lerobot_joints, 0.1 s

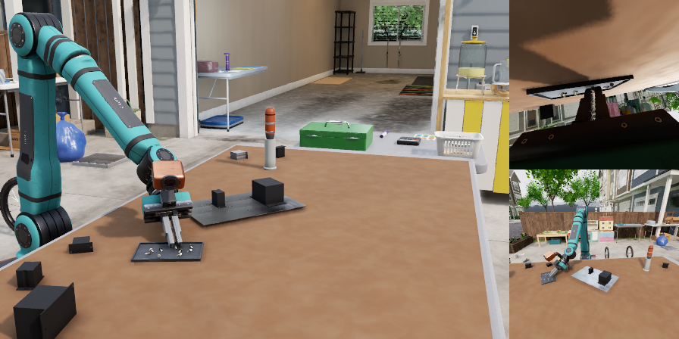R joints 19 2 129 -89 28 112, 647 -319 20, 47 -67 -58, 82 57 1, 6. Camera 1116 -1372 475, -25 94 -25, 97 26 0
{"j1.pos": 19.4, "j2.pos": 1.6, "j3.pos": 129.0, "j4.pos": -89.4, "j5.pos": 28.4, "j6.pos": 112.1, "grip.pos": 5}

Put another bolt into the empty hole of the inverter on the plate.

{"j1.pos": 19.4, "j2.pos": 1.4, "j3.pos": 128.8, "j4.pos": -88.9, "j5.pos": 28.4, "j6.pos": 111.5, "grip.pos": 0}
